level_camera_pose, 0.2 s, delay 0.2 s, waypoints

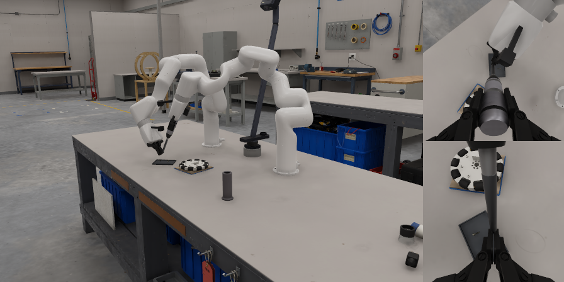R -288 507 1901, 48 80 -35, -62 2 -78, 2. L -203 357 1837, -36 89 28, 20 -22 95, 34. Camera 1344, -1 24 97, 100 2 0
R428627725548580465438502422002 L449589709464589528520478595034

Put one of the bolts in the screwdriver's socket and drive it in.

R428627725548580464437502422016 L449590709464589528520478595000
